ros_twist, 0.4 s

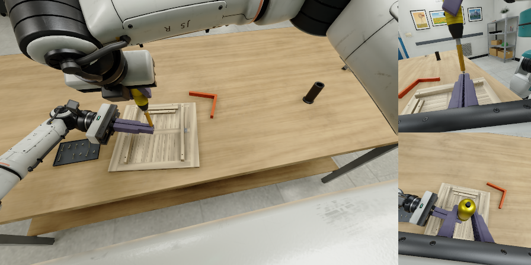R 483 66 256, 57 -5 -82, -9 -100 0, 33. L 482 75 108, -26 -96 -14, -97 26 0, 2. Base. Head -12 55. Camera 141 -15 537, 56 -12 -82, -21 -98 0

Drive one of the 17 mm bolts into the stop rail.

right_twist: {linear: {x: -0.001, y: 0.003, z: -0.006}, angular: {x: 0.00, y: 0.00, z: 0.00}}
right_gripper: {position: 0.000}
left_twist: {linear: {x: 0.000, y: 0.000, z: 0.000}, angular: {x: 0.00, y: 0.00, z: 0.00}}
left_gripper: {position: 0.000}
cmd_vel: {linear: {x: 0.000, y: 0.000}, angular: {z: 0.000}}
head: {pan: 0.00, tilt: 0.00}
